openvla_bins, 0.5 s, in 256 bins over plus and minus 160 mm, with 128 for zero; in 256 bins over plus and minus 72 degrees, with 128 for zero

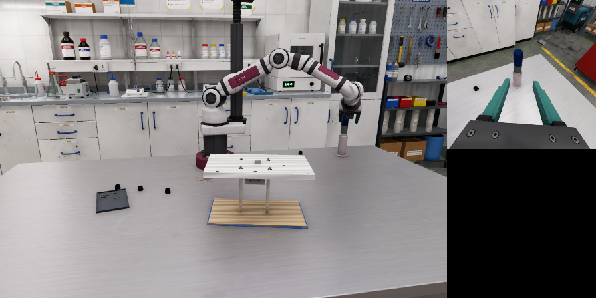R 527 -121 1316, 31 33 89, 93 11 -36, 50. Camera 449, -1 -96 -28

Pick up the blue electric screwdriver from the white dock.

137 124 175 127 123 127 160
